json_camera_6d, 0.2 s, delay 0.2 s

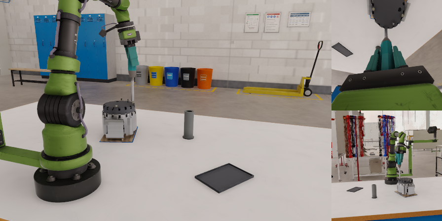R -128 -191 1010, 19 93 31, -34 -23 91, 36. Camera 383, 1 -97 -26
{"arm": {"position": [-0.128, -0.191, 1.010], "rotation": [-0.921, 0.280, -0.272, -0.340, -0.232, 0.911], "gripper": 0.036}}

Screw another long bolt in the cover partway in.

{"arm": {"position": [-0.128, -0.189, 1.011], "rotation": [-0.921, 0.280, -0.272, -0.340, -0.232, 0.911], "gripper": 0.000}}
